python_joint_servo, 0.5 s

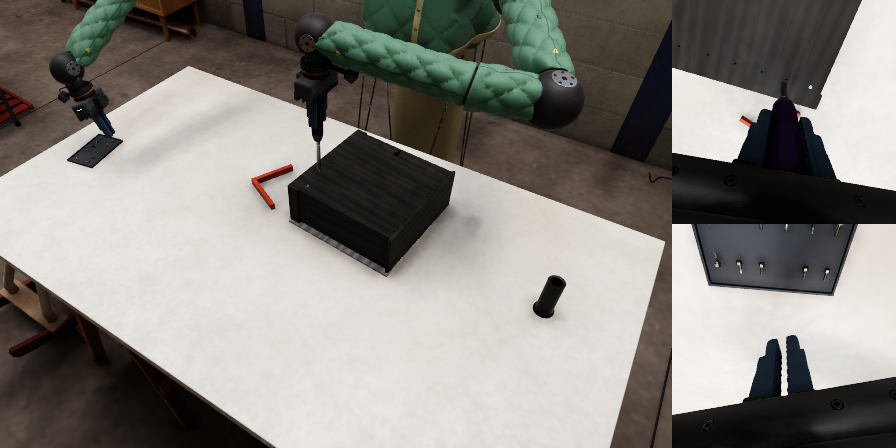R joints 85 63 -110 68 -63 70 58, 805 -651 841, -7 31 -95, -88 -46 -9, 8. L joints 79 34 -79 114 84 -98 -12, 674 32 1058, 0 0 -100, 100 -1 0, 27. Torso joints 733. Base. Camera 1524 628 1758, -59 -38 -71, -54 84 0
right.servo_j([1.481, 1.092, -1.923, 1.178, -1.097, 1.217, 1.011])
right.gripper.move(0.008)
left.servo_j([1.387, 0.595, -1.375, 1.998, 1.461, -1.711, -0.202])
left.gripper.move(0.027)
torso.move(0.733)
base.move(0.000, 0.000, 0.000)

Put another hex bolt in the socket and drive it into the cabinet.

right.servo_j([1.427, 1.020, -1.948, 0.952, -1.085, 1.205, 1.149])
right.gripper.move(0.009)
left.servo_j([1.383, 0.596, -1.377, 1.998, 1.457, -1.708, -0.203])
left.gripper.move(0.018)
torso.move(0.737)
